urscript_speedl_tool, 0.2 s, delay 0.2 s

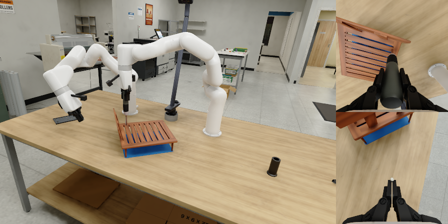R -464 489 1037, 50 86 -8, -17 0 -99, 2. L -225 380 1128, -1 100 0, -58 0 82, 32. Camera 646, 2 38 92, 100 -5 0

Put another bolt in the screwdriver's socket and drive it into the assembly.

speedl(in_tool([0.000, 0.000, 0.000, 0.00, 0.00, 0.00]), a=5) # right
rq_move(255) # right
speedl(in_tool([0.004, 0.002, -0.030, 0.00, 0.00, 0.00]), a=5) # left
rq_move(255) # left
